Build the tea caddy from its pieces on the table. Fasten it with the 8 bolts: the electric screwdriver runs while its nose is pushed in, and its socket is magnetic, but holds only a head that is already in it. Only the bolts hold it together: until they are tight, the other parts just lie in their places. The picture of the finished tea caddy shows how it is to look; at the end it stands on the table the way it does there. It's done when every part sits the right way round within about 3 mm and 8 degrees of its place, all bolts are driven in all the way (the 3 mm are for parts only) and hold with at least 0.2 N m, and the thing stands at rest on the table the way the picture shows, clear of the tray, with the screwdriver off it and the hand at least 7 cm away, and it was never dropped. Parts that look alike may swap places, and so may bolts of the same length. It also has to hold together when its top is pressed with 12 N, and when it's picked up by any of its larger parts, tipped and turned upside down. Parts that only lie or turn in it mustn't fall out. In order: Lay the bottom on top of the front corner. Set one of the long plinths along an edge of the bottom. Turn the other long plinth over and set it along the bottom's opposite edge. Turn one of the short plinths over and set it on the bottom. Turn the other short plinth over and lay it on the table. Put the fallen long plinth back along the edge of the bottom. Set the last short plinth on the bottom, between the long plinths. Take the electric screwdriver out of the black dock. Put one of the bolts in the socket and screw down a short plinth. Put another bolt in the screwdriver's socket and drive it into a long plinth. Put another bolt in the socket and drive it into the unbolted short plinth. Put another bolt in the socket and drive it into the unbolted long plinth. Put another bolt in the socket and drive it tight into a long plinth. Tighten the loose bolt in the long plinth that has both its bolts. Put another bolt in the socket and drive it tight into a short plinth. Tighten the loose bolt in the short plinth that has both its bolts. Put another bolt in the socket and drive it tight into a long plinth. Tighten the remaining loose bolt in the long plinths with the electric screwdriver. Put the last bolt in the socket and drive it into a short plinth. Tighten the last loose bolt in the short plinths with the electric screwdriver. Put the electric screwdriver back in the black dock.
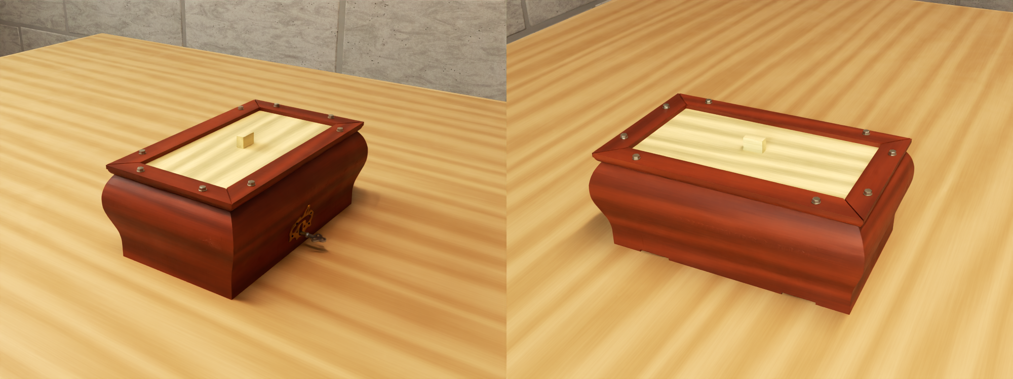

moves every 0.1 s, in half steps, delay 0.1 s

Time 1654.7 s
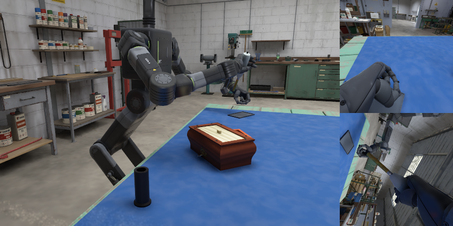C514 R599525551595507531472471592000t518567615i521578626m504542622r488559620l471565609e493538477 L606580623486576437403501523000t518459605i519446607m506455563r490457556l478459551e521552697

R522522564502502499500m501493496 L459478449472476504500
R523526566l501499500 L461482449471476503500
R523526566 L461486449471476503500
R522526562m501494497 L460488447470476501500
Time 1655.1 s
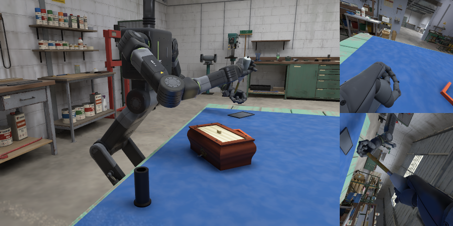C514 R604530565595506530473471592000t518567615i521578626m505542621r488559620l472565609e501542486 L599576614496561421400501506000t518459605i519446607m506455563r490457556l478459551e509559693

R522526562500500500500 L458490447470474499500
R520524557 L459492449470474499500
R514518542m501493497 L460494451471476498500
R507510525m501493496 L466490451475480497500
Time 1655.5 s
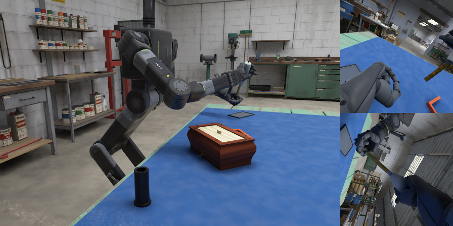C514 R609535576595506531472471592000t518567615i521578626m504542622r488559620l472565609e506546495 L591574604512543411401501487000t518459605i519446607m506455563r490457556l478459551e493570678

Rm501493496 L477482457481486496500
Rm501493496 L488474464489490498500
R499498498501500502500 L495474476
L499480485t502486492
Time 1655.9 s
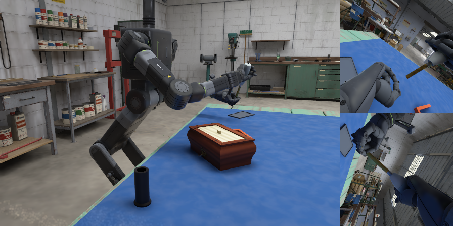C514 R609536577595506530472471592000t518567615i521578626m504542621r488559620l472565609e507546496 L588570597520535408402501479000t518459605i519446607m506455563r490457556l478459551e485574666

L500490494
Rl499500500 L499494498
hold
hold
